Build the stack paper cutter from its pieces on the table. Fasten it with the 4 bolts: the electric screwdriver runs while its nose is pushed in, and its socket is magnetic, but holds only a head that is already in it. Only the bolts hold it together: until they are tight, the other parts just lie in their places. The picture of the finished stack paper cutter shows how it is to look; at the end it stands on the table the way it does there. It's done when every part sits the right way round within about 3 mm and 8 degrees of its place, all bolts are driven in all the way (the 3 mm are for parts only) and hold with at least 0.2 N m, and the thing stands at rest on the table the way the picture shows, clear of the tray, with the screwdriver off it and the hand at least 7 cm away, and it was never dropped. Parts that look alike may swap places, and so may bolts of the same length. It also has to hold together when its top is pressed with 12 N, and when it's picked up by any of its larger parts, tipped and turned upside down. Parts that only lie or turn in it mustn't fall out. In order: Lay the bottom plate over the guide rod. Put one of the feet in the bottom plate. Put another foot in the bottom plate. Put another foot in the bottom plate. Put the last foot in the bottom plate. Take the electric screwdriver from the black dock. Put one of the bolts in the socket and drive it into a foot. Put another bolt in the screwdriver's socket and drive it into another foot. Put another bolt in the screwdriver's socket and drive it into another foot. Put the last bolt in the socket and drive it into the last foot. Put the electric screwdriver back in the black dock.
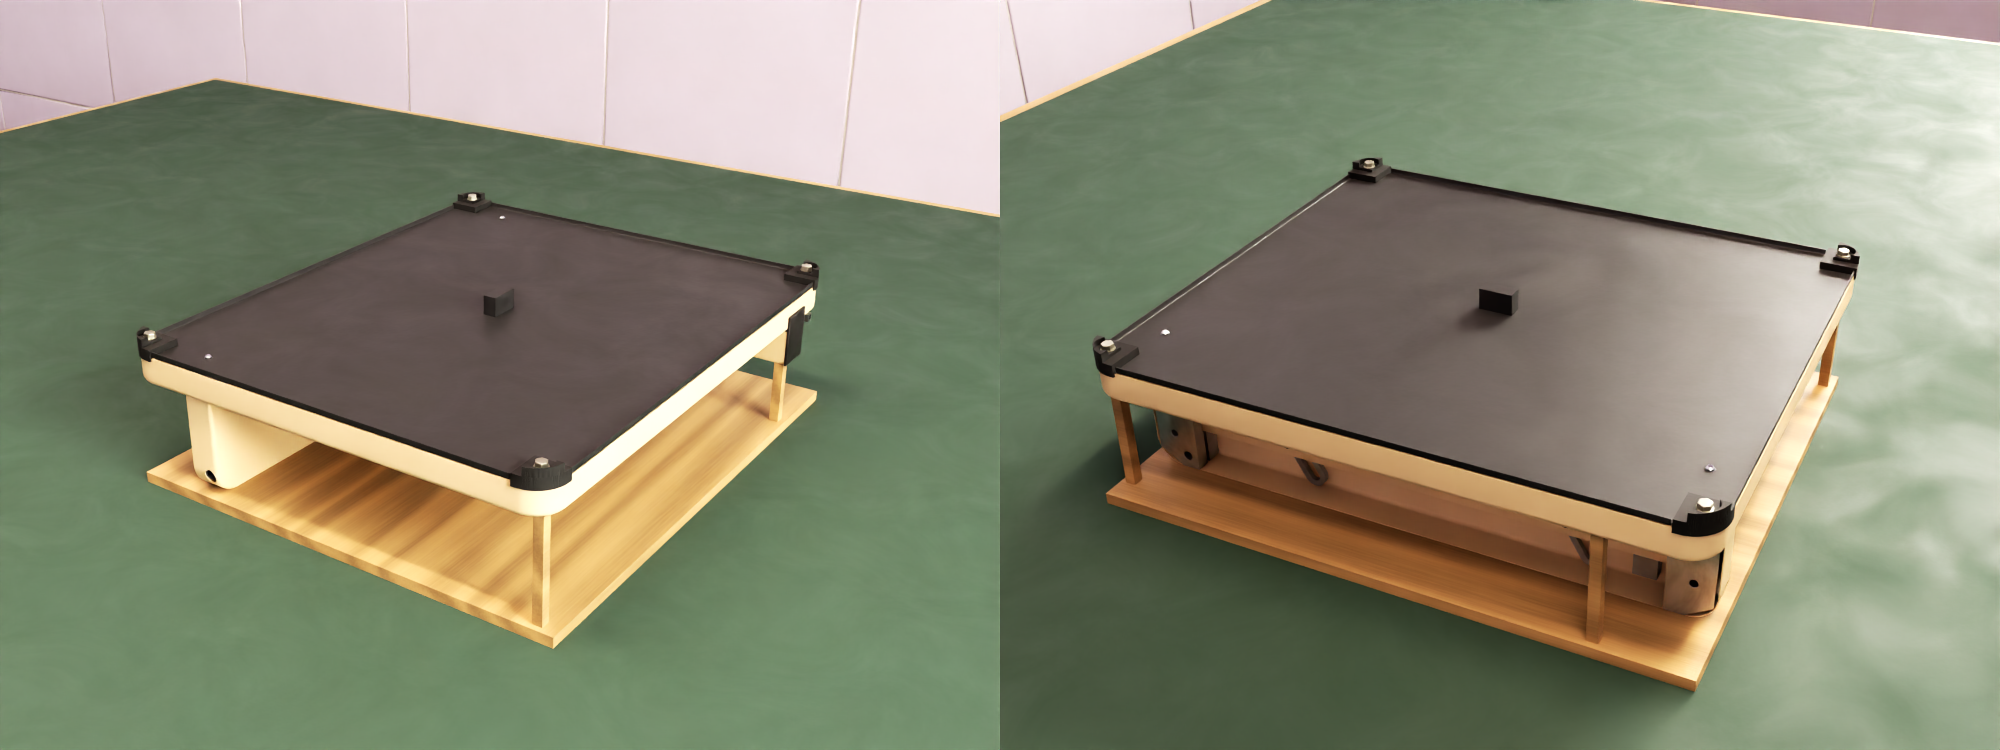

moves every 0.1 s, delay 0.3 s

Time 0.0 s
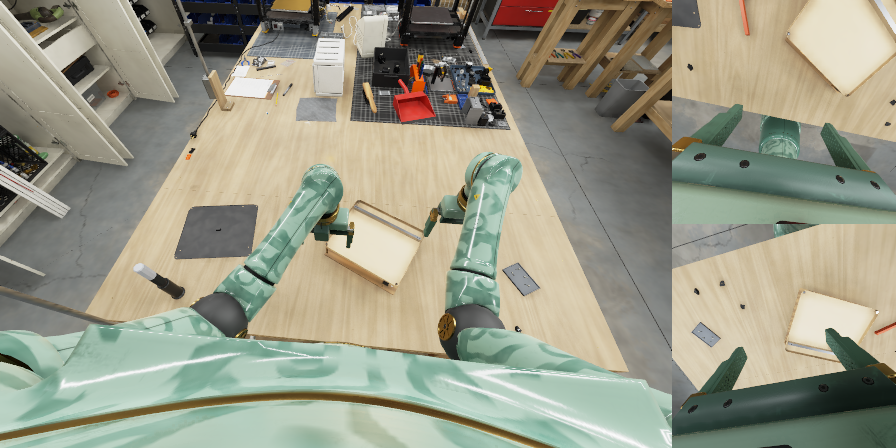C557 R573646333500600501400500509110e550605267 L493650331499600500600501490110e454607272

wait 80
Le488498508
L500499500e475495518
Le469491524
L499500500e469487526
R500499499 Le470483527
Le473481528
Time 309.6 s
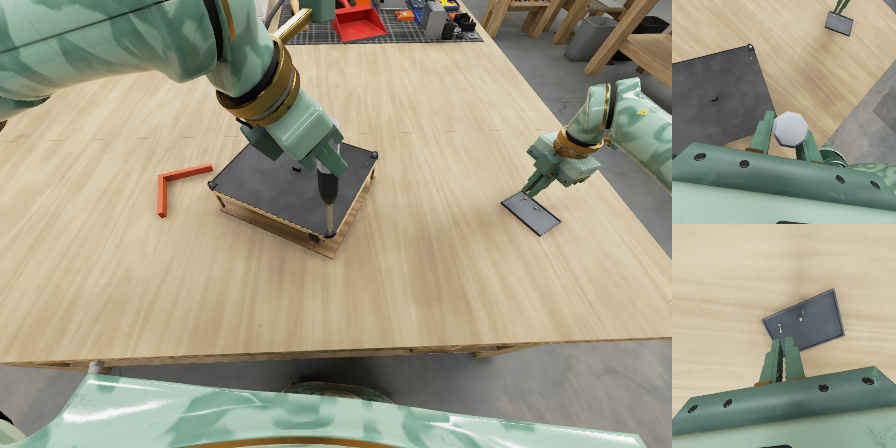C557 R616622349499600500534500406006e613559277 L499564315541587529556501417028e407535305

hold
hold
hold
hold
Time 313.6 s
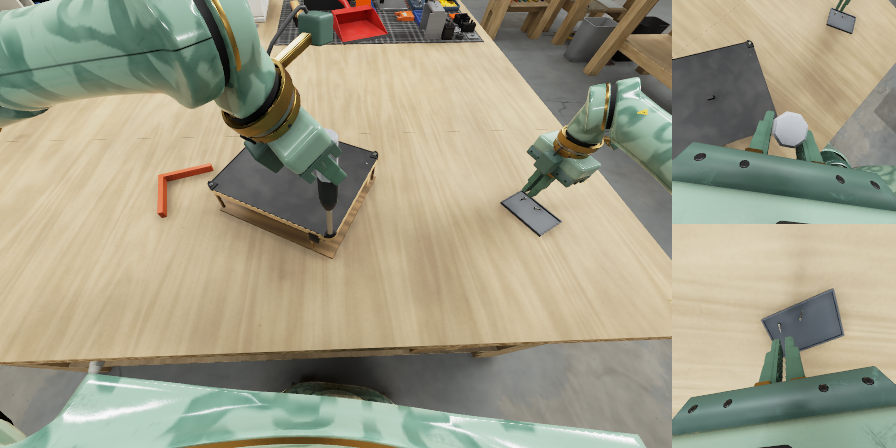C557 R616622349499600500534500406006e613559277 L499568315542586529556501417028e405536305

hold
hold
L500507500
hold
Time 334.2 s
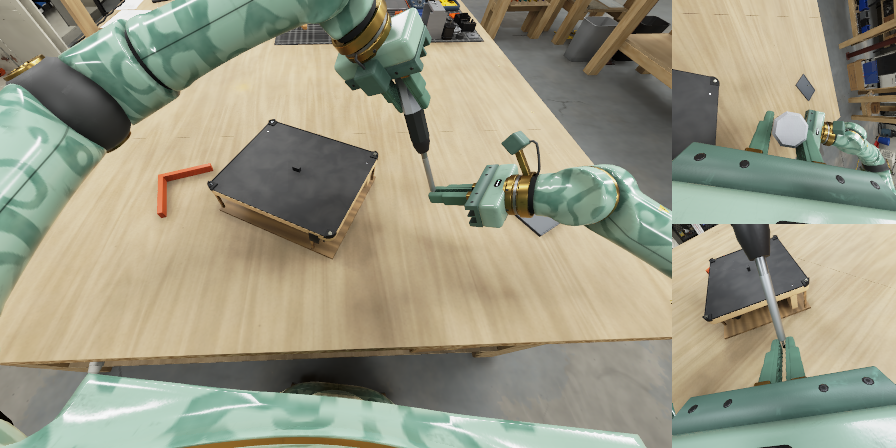C557 R546601332434558547557499582007e627569246 L531562345564575516571451450029e431542312

R515498493500499498500 L496494501
R524499493499498495500 L492491501501499502500
R535503496497497491500 L483490502500496503500
R543507501496496487500 L472490503499494504500
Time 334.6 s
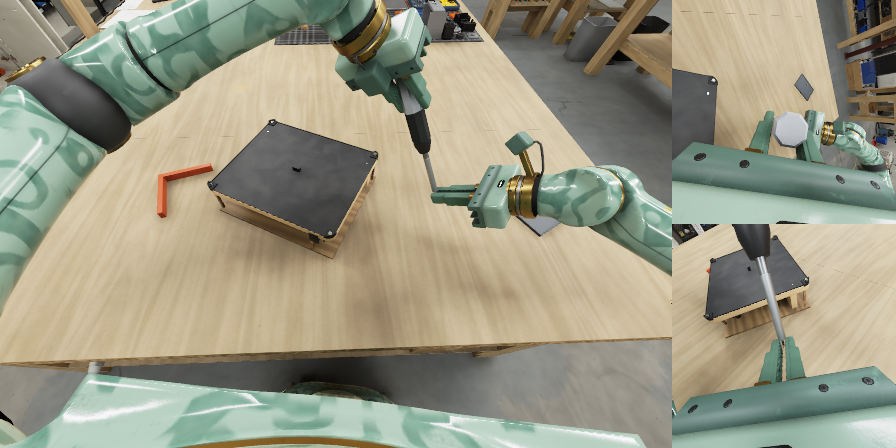C557 R548600330434558547557499582006e629567244 L531562345564575516571450450029e431542312

R549511507495495483500 L458492503499490507500
R551514510494494480500 L449494503499487509500
R552515511493493480500 L444497502499486510500
R553515511492493480500 L442500502499485511500
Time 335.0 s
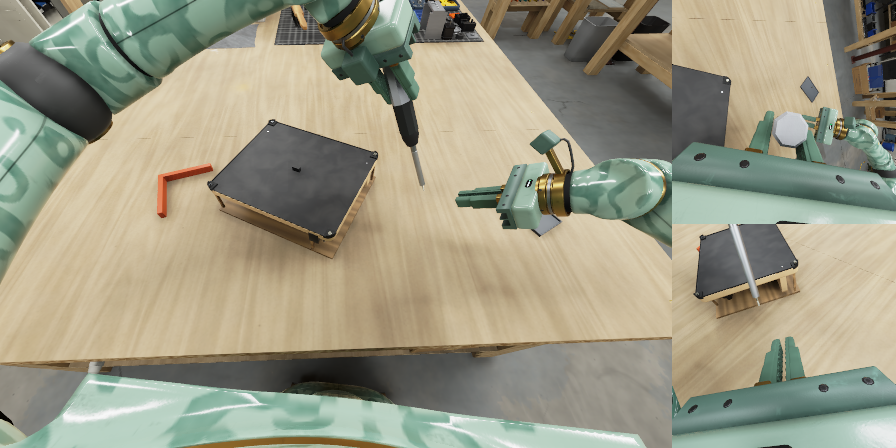C557 R564603330441569541553494585006e632561242 L523558346559579520576454455029e424537311

R553514511491493480500 L441500501499484511500
R554513510491492480500 L440499501500483511500
R554513511491492480500 L440500500501483510500
R554513512491492481500 L441501500501483510500
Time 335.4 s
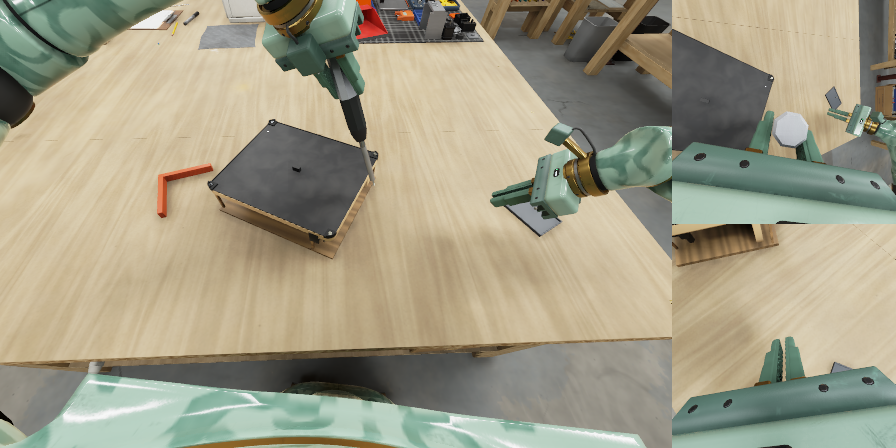C557 R586609334459587528542490590006e631558250 L500558347541586530590466473029e409530306

R554513512490492481500 L440500500501483510500
R551513511490492482500 L441499500501483510500
R542512509492493485500 L443499498502482509500
R532511507494494488500 L444499498503482509500
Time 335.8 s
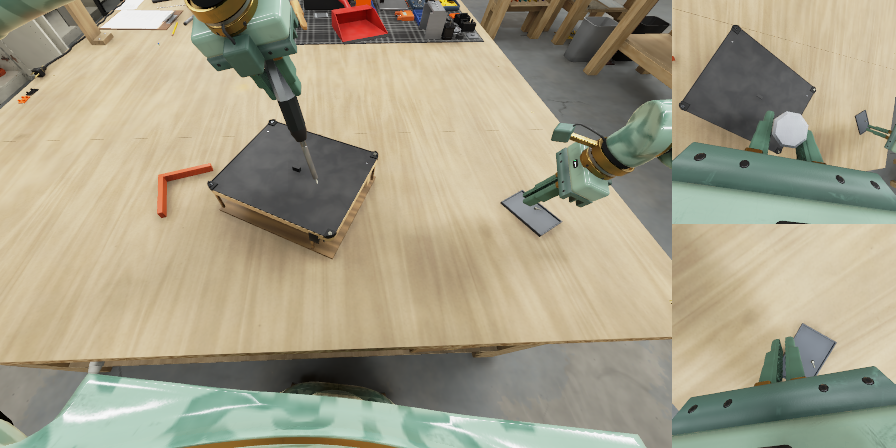C557 R609615339481597512528493596006e626555261 L475558348520590538598480495029e397524299

R519509504496497492500 L444499498503483508500
R510506502498499495500 L445499499503484508500
L452500498503485507500
L462502498503488505500
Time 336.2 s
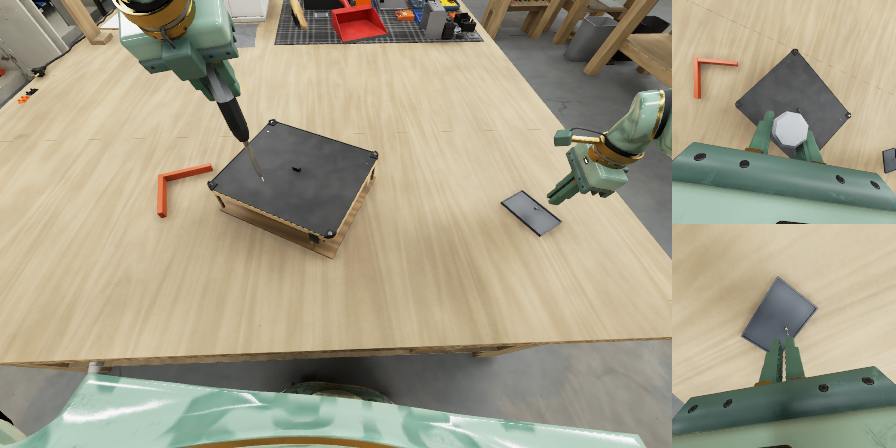C557 R625621342498600500518500598006e620554270 L451558347498590544598493520029e387522290

L475503499502492503500
R500500499 L486502500501496502500
hold
L499499499
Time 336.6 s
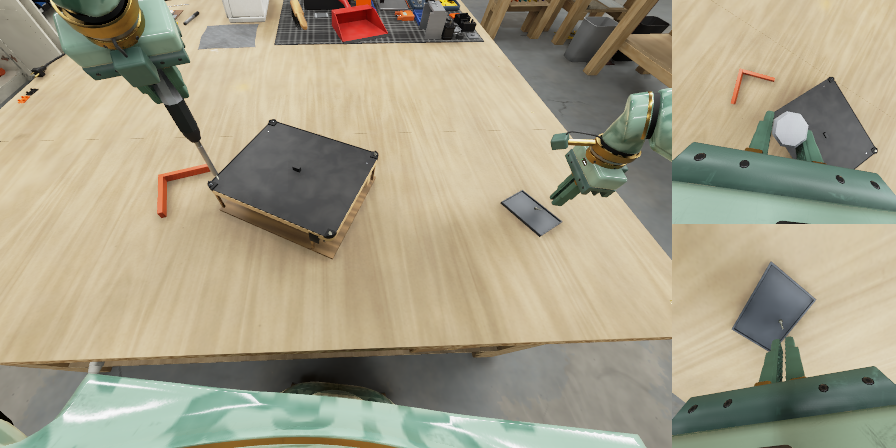C557 R627622342501600499518501598006e619554271 L433559347482587546593499538029e381523284

hold
hold
hold
hold
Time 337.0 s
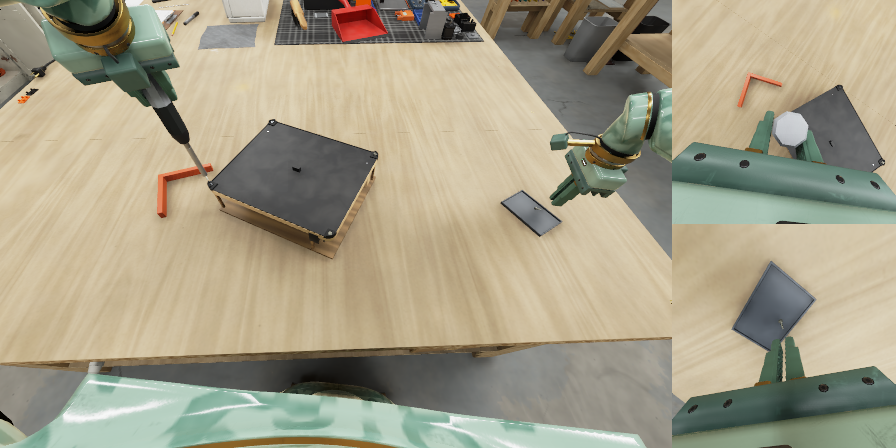C557 R627622342501600499518501598006e619554271 L431560347480587545592500540029e381523284

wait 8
L500500499
L500502499
L500504498
L500505498
L500504499
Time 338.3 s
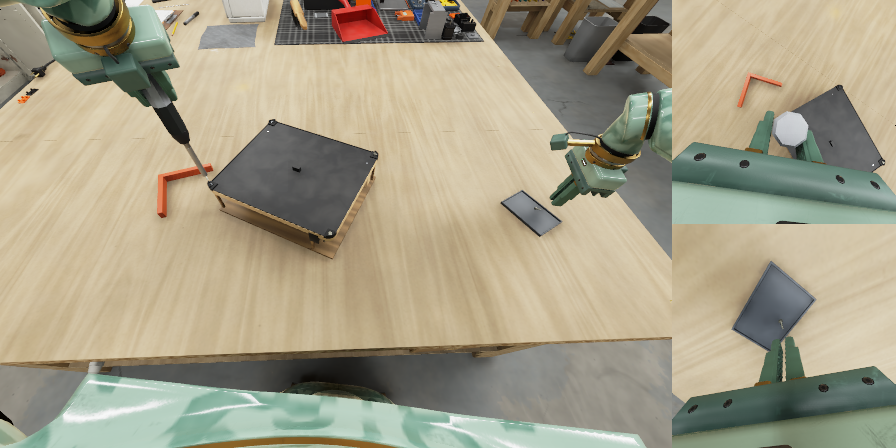C557 R627622342501600499518501598006e619554271 L431561347480587545592500540029e381523284

L500503499
L500503499
L500502499
L500501500
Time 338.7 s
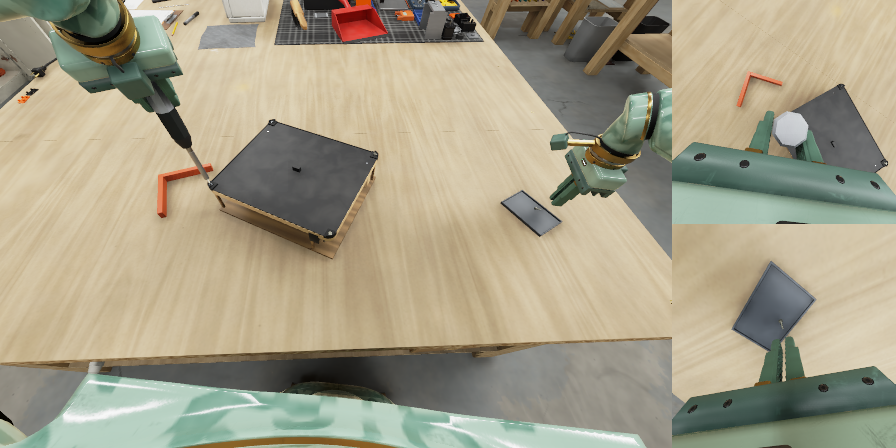C557 R627622342501600499518501598006e619554271 L431563347480587545592500540029e380524284

hold
L501501499
R500500500
hold
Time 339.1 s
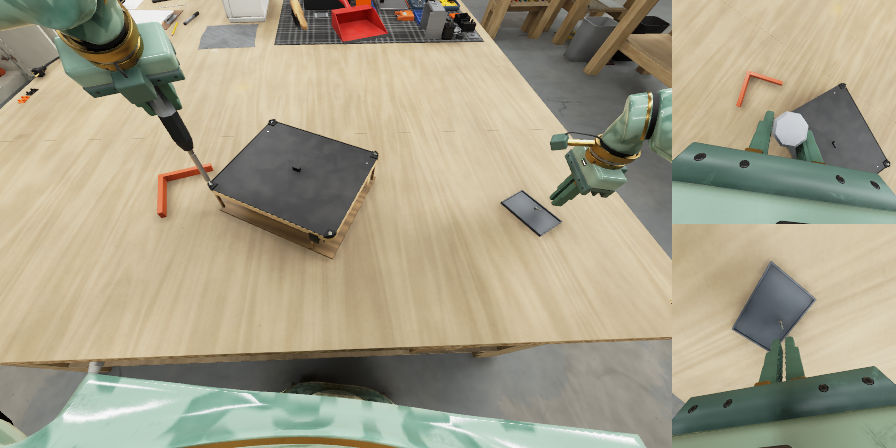C557 R627622342501600499518500598006e619554271 L431564347480587545592500540029e380525284

L500501500500500500500
hold
hold
L500499500
